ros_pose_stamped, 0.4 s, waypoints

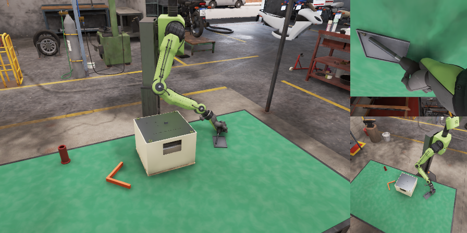R 424 -403 54, 95 -33 1, 9 23 -97, 0, tips 35 64 102, 20 38 67, 5 37 66, -9 34 61. Base. Camera 124 -1666 846, -3 87 -49, 100 4 1
pose: {position: {x: 0.4241, y: -0.4027, z: 0.0540}, orientation: {x: -0.332, y: 0.619, z: -0.522, w: 0.483}}
gripper: {position: 0.0000}
thumb: {thumb_x: 0.0351, thumb_y: 0.0641, thumb_z: 0.1023}
index: {index_x: 0.0203, index_y: 0.0381, index_z: 0.0668}
middle: {middle_x: 0.0051, middle_y: 0.0368, middle_z: 0.0664}
ring: {ring_x: -0.0095, ring_y: 0.0342, ring_z: 0.0606}
base: {forward: 0.0000, left: 0.0000, turn_left: 0.000}

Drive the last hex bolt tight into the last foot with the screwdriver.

pose: {position: {x: 0.4174, y: -0.4065, z: 0.0528}, orientation: {x: -0.332, y: 0.619, z: -0.520, w: 0.485}}
thumb: {thumb_x: 0.0341, thumb_y: 0.0649, thumb_z: 0.1017}
index: {index_x: 0.0205, index_y: 0.0471, index_z: 0.0578}
middle: {middle_x: 0.0049, middle_y: 0.0449, middle_z: 0.0607}
ring: {ring_x: -0.0102, ring_y: 0.0433, ring_z: 0.0527}
base: {forward: 0.0000, left: 0.0000, turn_left: 0.001}
